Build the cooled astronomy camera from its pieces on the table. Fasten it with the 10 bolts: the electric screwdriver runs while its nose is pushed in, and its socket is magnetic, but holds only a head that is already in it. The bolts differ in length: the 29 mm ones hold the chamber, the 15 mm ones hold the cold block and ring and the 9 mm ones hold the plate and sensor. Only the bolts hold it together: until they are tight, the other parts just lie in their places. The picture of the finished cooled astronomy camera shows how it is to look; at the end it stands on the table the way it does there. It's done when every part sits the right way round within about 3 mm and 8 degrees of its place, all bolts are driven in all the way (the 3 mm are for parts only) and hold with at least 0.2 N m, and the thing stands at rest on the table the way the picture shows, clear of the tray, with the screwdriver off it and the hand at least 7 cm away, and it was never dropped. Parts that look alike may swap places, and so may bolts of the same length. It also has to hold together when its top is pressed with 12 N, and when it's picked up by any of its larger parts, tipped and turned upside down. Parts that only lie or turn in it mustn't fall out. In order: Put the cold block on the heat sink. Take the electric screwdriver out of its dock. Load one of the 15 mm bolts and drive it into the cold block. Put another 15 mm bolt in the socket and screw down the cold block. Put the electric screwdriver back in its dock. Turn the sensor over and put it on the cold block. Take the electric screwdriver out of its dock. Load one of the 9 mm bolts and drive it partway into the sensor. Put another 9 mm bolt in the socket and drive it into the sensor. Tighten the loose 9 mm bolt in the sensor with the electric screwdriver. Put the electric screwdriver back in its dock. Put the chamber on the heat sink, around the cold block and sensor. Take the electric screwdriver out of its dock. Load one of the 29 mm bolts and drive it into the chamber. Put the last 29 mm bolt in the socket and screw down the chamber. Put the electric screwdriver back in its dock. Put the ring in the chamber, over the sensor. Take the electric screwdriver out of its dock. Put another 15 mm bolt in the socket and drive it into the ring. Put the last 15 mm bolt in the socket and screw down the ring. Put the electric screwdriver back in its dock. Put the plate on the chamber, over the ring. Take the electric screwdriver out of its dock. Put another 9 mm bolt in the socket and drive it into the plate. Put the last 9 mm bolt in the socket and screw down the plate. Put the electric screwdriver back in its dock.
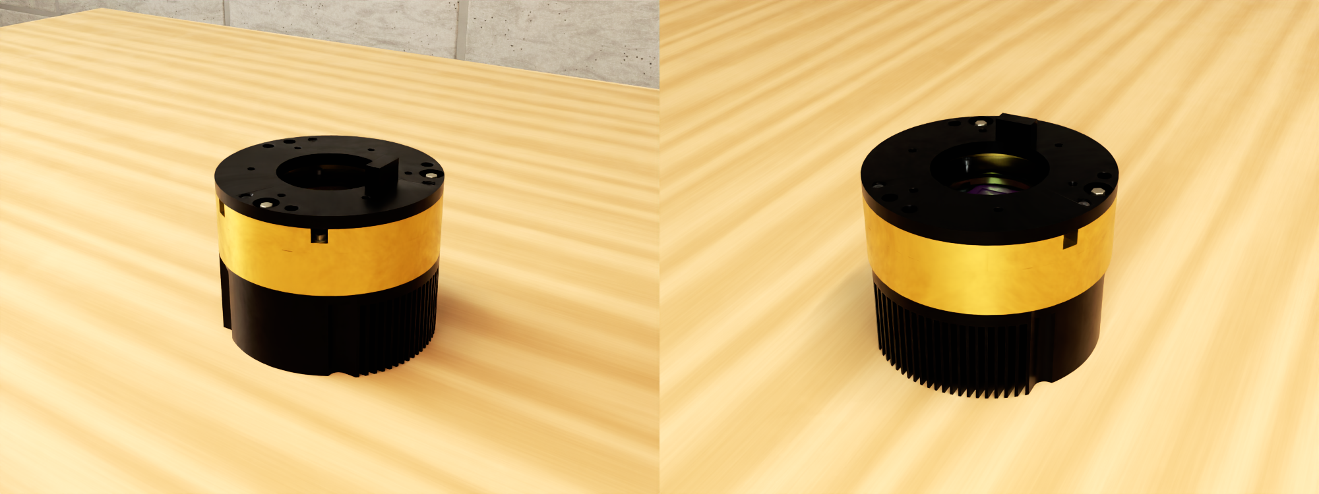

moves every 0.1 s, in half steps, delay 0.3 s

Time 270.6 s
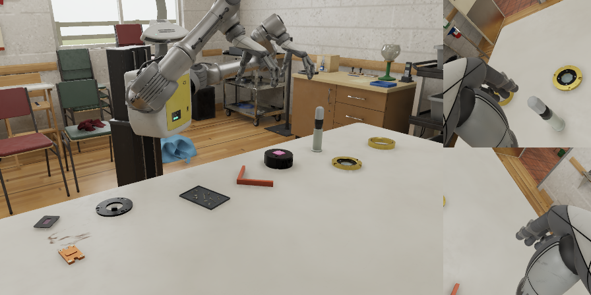C520 R526555544500600501592501462104t509490633i525612635m507613635r489613631e451549500 L577566642500600500407500538104t509510633i525388635m507387635r489387631e554559730

R498498502 L498498502
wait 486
R498500502 L498500502
hold
Re499494496 Le502496502
hold
Re495488493 Le501490506
Re495488493
Re493484493
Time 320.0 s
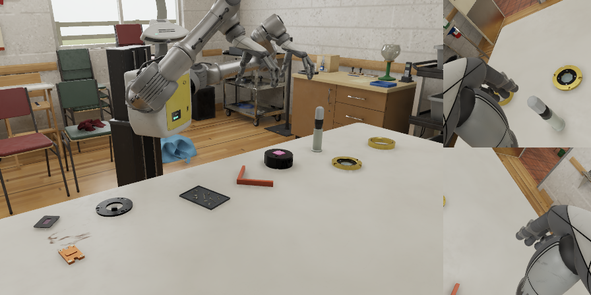C520 R526555544500600501592501462104t509490633i525612635m507613635r489613631e451548500 L577567642500600500407500538104t509510633i525388635m507387635r489387631e554559730

Re493486493 L498502502e501490506
R498500500e493484493 Le499486506
Re493482493 Le499484506
Re493480493 Le499486506
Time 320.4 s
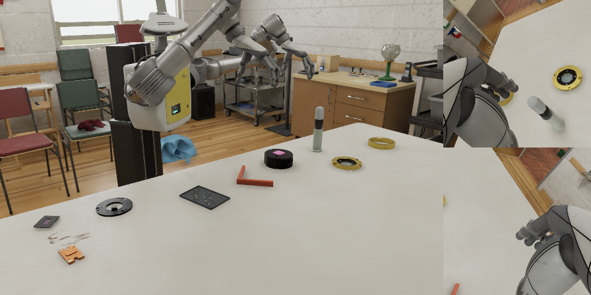C520 R526555544500600501593500462104t509490633i525612635m507613635r489613631e449544498 L577567642500600500407500538104t509510633i525388635m507387635r489387631e554555732

Re493478495 Le499484506
Re493478495 Le499484506
Re495478495 Le499484506
Re495478495 Le499482506
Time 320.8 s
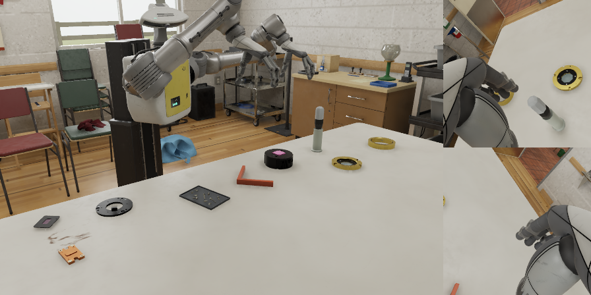C520 R526555544500600501592500462104t509490633i525612635m507613635r489613631e447541497 L577567642500600500407500538104t509510633i525388635m507387635r489387631e553552734

Re495478495 Le497484506
R498498502e495478495 Le497484504
Re495478495 Le497484504
Re494480497
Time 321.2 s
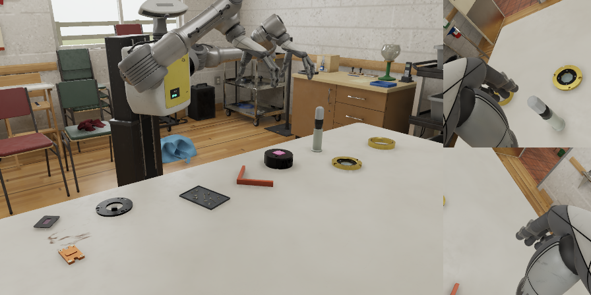C520 R526555544500600501592501462104t509490633i525612635m507613635r489613631e445534495 L577567642500600500408500538104t509510633i525388635m507387635r489387631e552547736

R498498502e496482497 Le497486504
Re498484498 L498498502
hold
Re498486498 Le498492500
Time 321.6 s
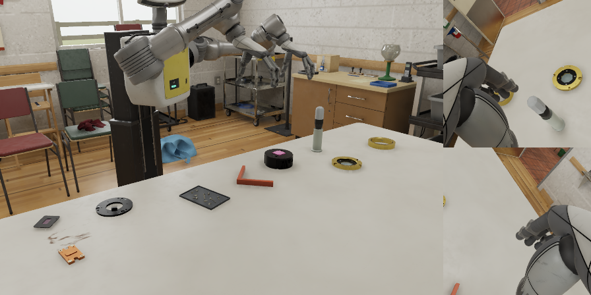C520 R526555544500600501592501462104t509490633i525612635m507613635r489613631e444530495 L577567642500600500407500538104t509510633i525388635m507387635r489387631e552545737

hold
Re498486498
R498498502
R498494502
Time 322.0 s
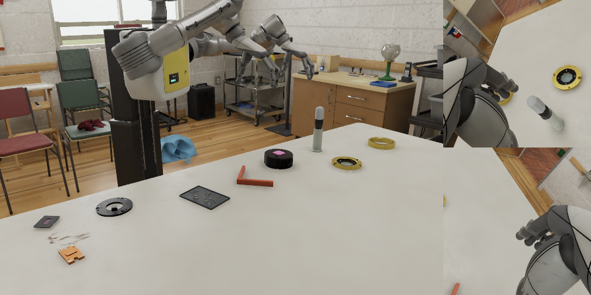C520 R526555544500600501592501462104t509490633i525612635m507613635r489613631e443527494 L577567642500600500408500538104t509510633i525388635m507387635r489387631e551542738

L498498502
hold
hold
hold
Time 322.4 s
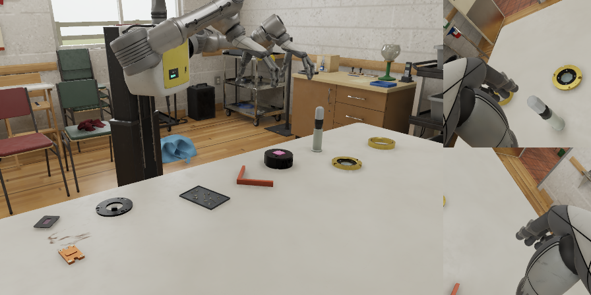C520 R526555544500600501592501462104t509490633i525612635m507613635r489613631e442525494 L577567642500600500408500538104t509510633i525388635m507387635r489387631e551540738

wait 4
B500501497
B501504487
B503507473
B504511460
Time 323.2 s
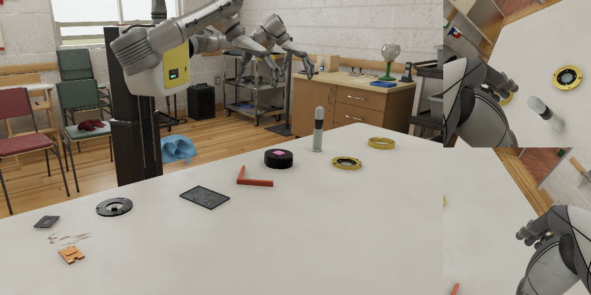C520 R526555544500600501592501462104t509490633i525612635m507613635r489613631e442525494 L577567642500600500408500538104t509510633i525388635m507387635r489387631e551540738

B505514448
B506517438
B508519430
B508521426
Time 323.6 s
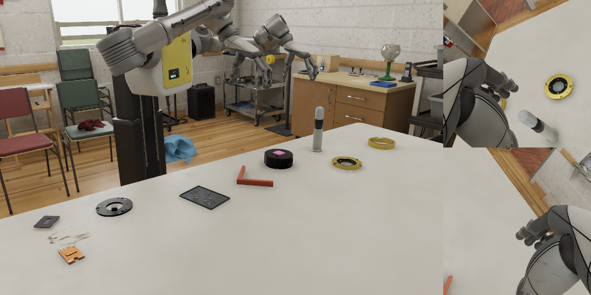C520 R519555538500600501589501454104t509490633i525612635m507613635r489613631e433525495 L578567631500600500411500546104t509510633i525388635m507387635r489387631e559540731

B508521425
B508521425
B507519429
B506517436
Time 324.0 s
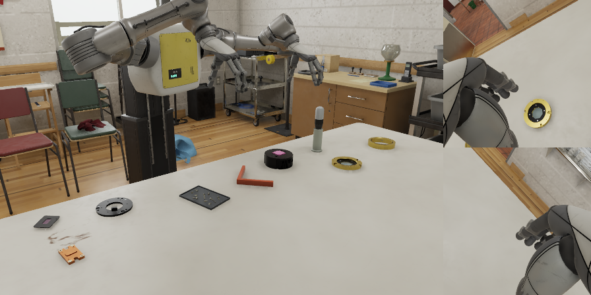C520 R497555525500600501575501434104t509490633i525612635m507613635r489613631e401525505 L576567602500600500425500566104t509510633i525388635m507387635r489387631e583540701

B506515445
B505512456
B503508470
B501504484
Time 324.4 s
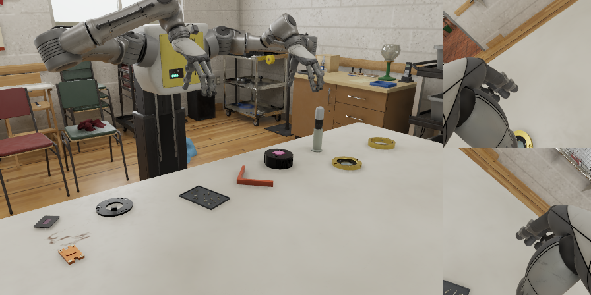C520 R477555519500600501561500421104t509490633i525612635m507613635r489613631e379525517 L570566579500600500439500579104t509510633i525388635m507387635r489387631e595540675

hold
hold
L498498502
hold
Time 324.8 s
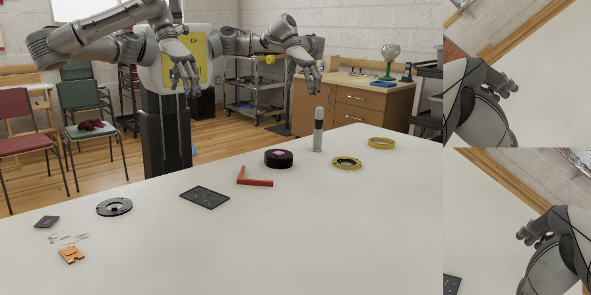C520 R471555518500600501557501418104t509490633i525612635m507613635r489613631e373525522 L567567572500600500443500582104t509510633i525388635m507387635r489387631e598540667

hold
hold
hold
hold
